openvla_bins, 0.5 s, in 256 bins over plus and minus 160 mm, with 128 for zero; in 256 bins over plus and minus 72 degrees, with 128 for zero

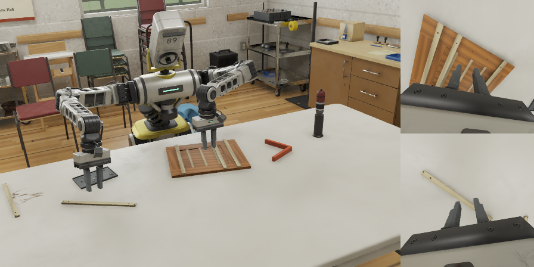R -353 176 1304, 2 98 18, -73 14 -67, 30. L 35 46 1514, 6 92 38, -91 21 -36, 26. Base. Camera 734, -5 -92 -39

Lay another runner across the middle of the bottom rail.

129 134 137 146 68 107 69 128 128 128 128 128 128 61 128 128 128
